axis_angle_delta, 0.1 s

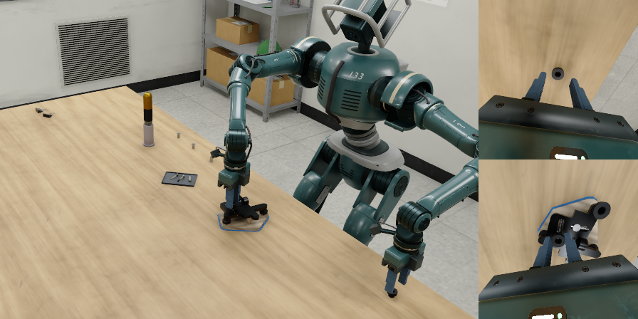R 544 6 71, 0 0 -100, -94 -35 0, 25. L 396 512 45, 0 0 -100, -100 -1 0, 47. Base. Camera 1401 1041 948, -57 -67 -48, -78 62 6

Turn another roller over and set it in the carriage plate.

right position: 0.0 0.0 -0.3; rotation: 0.09 -0.98 -0.19 0.1; gripper: 1.9
base: 0.0 0.0 0.0
